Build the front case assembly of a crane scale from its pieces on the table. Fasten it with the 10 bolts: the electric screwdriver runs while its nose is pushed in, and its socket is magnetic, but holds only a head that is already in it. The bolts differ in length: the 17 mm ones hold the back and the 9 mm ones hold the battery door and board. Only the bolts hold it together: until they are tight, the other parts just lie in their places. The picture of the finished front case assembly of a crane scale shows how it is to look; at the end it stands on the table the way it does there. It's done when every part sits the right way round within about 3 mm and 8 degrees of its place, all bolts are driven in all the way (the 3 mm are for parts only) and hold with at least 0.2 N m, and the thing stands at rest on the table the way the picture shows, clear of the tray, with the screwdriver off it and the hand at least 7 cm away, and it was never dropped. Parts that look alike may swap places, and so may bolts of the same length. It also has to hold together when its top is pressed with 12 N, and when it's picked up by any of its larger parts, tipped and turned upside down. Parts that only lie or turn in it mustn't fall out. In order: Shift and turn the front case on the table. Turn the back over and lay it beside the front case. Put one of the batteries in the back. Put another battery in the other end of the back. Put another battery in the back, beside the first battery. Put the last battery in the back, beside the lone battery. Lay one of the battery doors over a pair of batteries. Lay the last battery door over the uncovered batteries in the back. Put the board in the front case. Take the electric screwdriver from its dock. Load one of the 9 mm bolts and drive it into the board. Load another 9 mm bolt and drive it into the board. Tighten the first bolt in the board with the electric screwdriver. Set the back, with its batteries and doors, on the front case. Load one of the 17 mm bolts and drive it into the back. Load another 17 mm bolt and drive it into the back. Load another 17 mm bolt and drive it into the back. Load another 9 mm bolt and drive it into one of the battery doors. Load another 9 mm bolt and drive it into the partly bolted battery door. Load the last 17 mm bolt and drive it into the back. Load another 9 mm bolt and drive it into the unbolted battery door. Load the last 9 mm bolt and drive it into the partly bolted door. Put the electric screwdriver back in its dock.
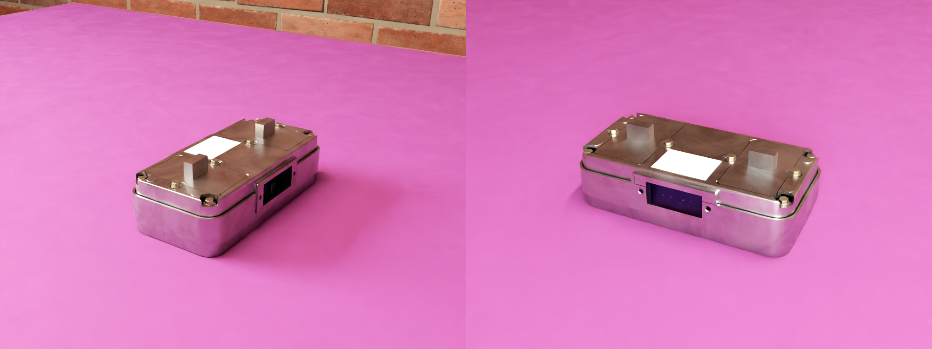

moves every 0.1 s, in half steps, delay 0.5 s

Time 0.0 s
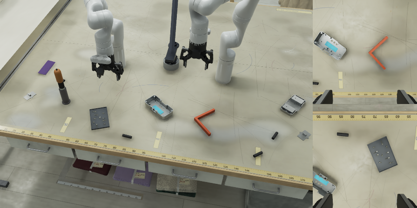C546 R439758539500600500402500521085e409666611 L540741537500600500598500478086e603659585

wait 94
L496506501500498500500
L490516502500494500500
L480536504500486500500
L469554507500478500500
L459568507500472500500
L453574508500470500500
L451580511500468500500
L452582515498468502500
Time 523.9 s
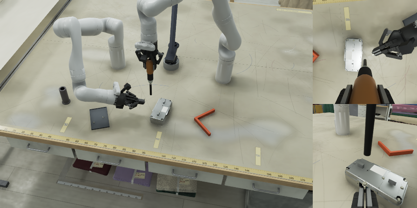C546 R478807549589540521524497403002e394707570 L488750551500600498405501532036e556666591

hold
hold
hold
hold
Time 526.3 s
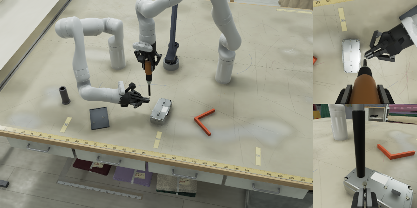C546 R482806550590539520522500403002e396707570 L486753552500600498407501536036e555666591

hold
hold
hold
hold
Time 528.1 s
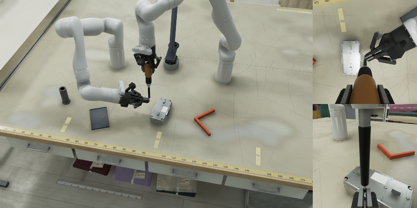C546 R482806550590539520522500403002e396707570 L486755550500600498407501536036e554667589

L500500500498442502500
L500500500500458502500
L500500500500482500500
hold
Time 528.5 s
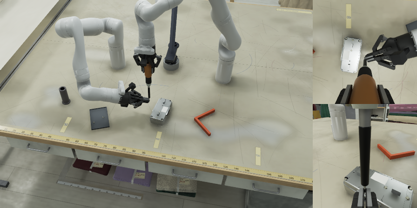C546 R482806550590539520522500403002e396707570 L486755550501600499401501514036e553667590

hold
hold
hold
hold
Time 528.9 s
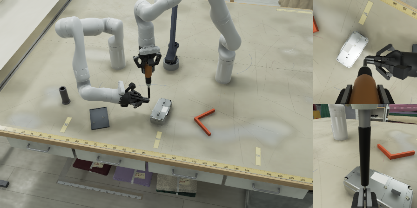C546 R482806550590539520522500403002e396707570 L486755550501600499404501473036e551668592

hold
hold
hold
hold
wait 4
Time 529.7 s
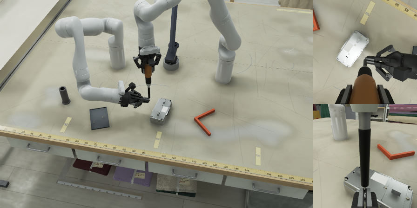C546 R482806550590539520522500403002e396707570 L486756551502600499404501473036e551667592

hold
hold
R500500500500500500514
R500500500500500500506
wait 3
L502496502
L504496501
L507494503
L511494502
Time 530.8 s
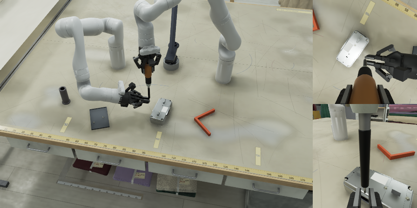C546 R482806550590539520522500403012e396707570 L486756550501600499404501473036e551667592

R508502500503502505500 L519496504
R519502502507506513500 L532498505
R540500506509514525500 L550504514
R557500508514524538500 L566508522
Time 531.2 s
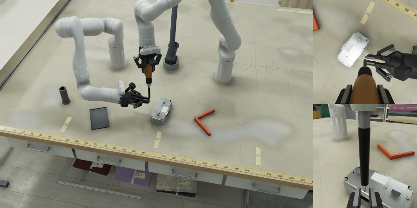C546 R482806550590539520522500403012e396707570 L486756551501600499404501474036e552667593

R569500514518528543500 L578516530
R567502514518530543500 L583516531
R560504513513530540500 L576520528
R557506510510528535500 L560526522
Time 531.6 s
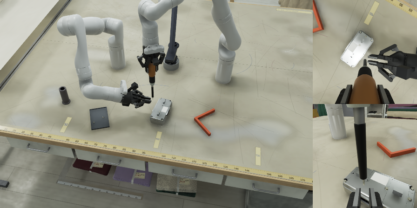C546 R485806550588544519519504402012e399705570 L492755552501600499404501473036e555665594

R546516506506522525500 L538528514
R533526501503512514500 L518526506
R518532500 L505522503
R510530498 L502520502
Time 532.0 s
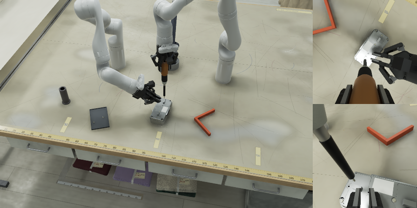C546 R501807553572569508492520402012e425683580 L510760559501600498404500473036e572658602

R504524499 L500510500
R500520502 L500504500
R499516506
R500518508
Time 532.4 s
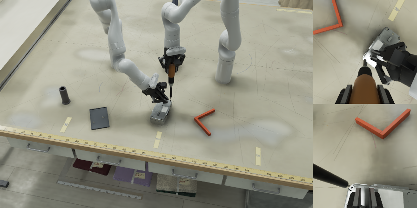C546 R509812554564577503479521404012e436681582 L515766561501600499404501473036e574657603

R498520509
hold
hold
hold
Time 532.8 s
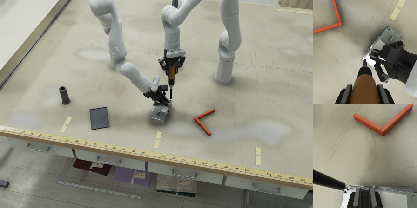C546 R509815553564577502479520404012e435684579 L515768561501600499404501473036e574657603

hold
hold
hold
hold
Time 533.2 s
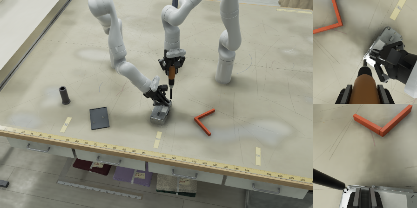C546 R509815553564577502480519404012e435684579 L515768561501600499404501473036e574657603

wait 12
L498502500
L498506502
L498508502
L498506502
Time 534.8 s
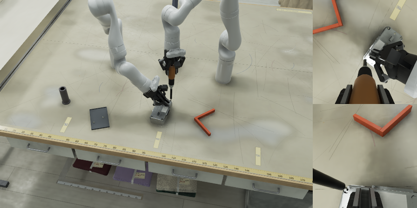C546 R509815553564577502479519404012e435684579 L515768561501600499404501473036e574657603

L500504500
L500504502
hold
hold
hold
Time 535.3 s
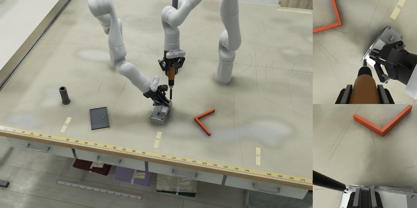C546 R509815553564577502479519404012e435684579 L515769561501600499404501473036e573658603

hold
hold
hold
hold
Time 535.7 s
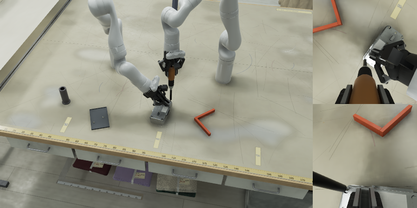C546 R509815553564577502479519404012e435684579 L515770561502600498404501474036e573658603

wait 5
L502502500
L502506500
L502508500
L502508500
L502508502
L502508502
L502508502
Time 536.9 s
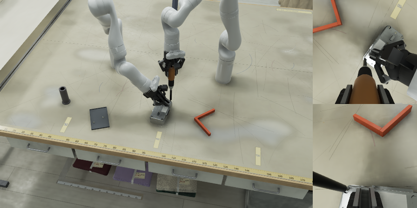C546 R509815553564577502479519404012e435684579 L515771561501600498404501474036e573658603

L502510500
hold
hold
L502508502
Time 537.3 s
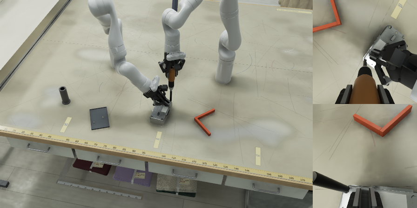C546 R509815553564577502479519404012e435684579 L515772561501600498404500473036e573658602

hold
hold
hold
L500508502
